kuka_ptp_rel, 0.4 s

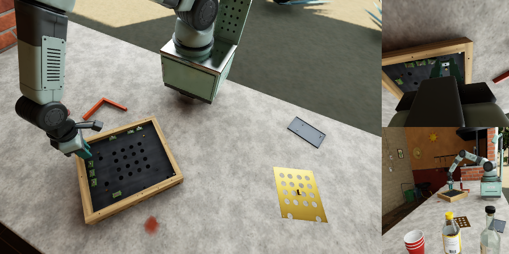R joints 24 58 14 88 -20 36 37, 524 -173 79, 0 0 -100, -61 -79 0, 22. Camera 604 231 644, -51 -19 -84, -44 89 6

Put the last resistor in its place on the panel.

PTP_REL {A1 -0.30, A2 1.23, A3 -0.28, A4 -0.86, A5 -0.06, A6 -0.42, A7 0.04}
GRIP(16.4)
